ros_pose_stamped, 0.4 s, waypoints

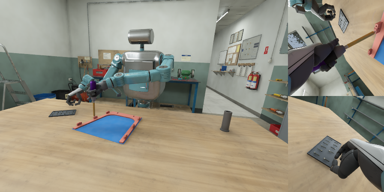R 571 -301 33, 21 21 -95, 72 -69 1, 0, tips 18 36 106, 19 57 108, 6 44 74. L 677 -56 162, 93 -1 -37, 3 100 3, 0, tips 65 -96 79, 21 -30 77, 5 -27 63. Base. Camera 1193 523 353, -89 -39 -24, -41 91 4
right_pose: {position: {x: 0.5712, y: -0.3012, z: 0.0327}, orientation: {x: -0.909, y: -0.389, z: -0.140, w: 0.055}}
right_gripper: {position: 0.0000}
right_thumb: {thumb_x: 0.0177, thumb_y: 0.0364, thumb_z: 0.1063}
right_index: {index_x: 0.0187, index_y: 0.0570, index_z: 0.1081}
right_middle: {middle_x: 0.0064, middle_y: 0.0437, middle_z: 0.0745}
left_pose: {position: {x: 0.6774, y: -0.0559, z: 0.1620}, orientation: {x: 0.020, y: 0.828, z: 0.007, w: 0.561}}
left_gripper: {position: 0.0000}
left_thumb: {thumb_x: 0.0652, thumb_y: -0.0956, thumb_z: 0.0794}
left_index: {index_x: 0.0210, index_y: -0.0304, index_z: 0.0767}
left_middle: {middle_x: 0.0052, middle_y: -0.0270, middle_z: 0.0627}
base: {forward: 0.0000, left: 0.0000, turn_left: 0.000}

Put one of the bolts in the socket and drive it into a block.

right_pose: {position: {x: 0.5712, y: -0.3014, z: 0.0327}, orientation: {x: -0.908, y: -0.390, z: -0.142, w: 0.057}}
right_thumb: {thumb_x: 0.0174, thumb_y: 0.0370, thumb_z: 0.1059}
right_index: {index_x: 0.0181, index_y: 0.0567, index_z: 0.1076}
right_middle: {middle_x: 0.0064, middle_y: 0.0433, middle_z: 0.0741}
left_pose: {position: {x: 0.6786, y: -0.0555, z: 0.1567}, orientation: {x: 0.020, y: 0.829, z: 0.008, w: 0.559}}
left_gripper: {position: 0.0005}
left_thumb: {thumb_x: 0.0641, thumb_y: -0.0954, thumb_z: 0.0804}
left_index: {index_x: 0.0211, index_y: -0.0311, index_z: 0.0694}
left_middle: {middle_x: 0.0055, middle_y: -0.0323, middle_z: 0.0574}
base: {forward: 0.0001, left: 0.0005, turn_left: 0.001}
